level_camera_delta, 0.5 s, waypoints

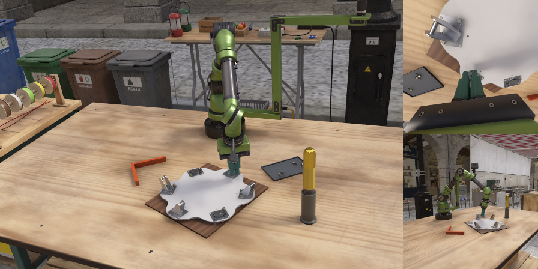R 33 723 1149, -3 98 22, -99 0 -13, 8. Camera 783, -5 45 89, 100 10 0

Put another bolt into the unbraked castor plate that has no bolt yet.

R499519504500500501497
